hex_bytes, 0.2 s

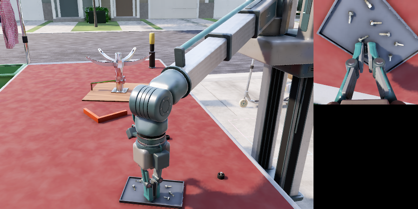R -11 437 549, 0 100 0, 82 0 57, 6. Base. Camera 456, 0 36 93, 100 0 0

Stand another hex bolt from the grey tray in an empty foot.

8BE8B174E7FD802926FF4800800800
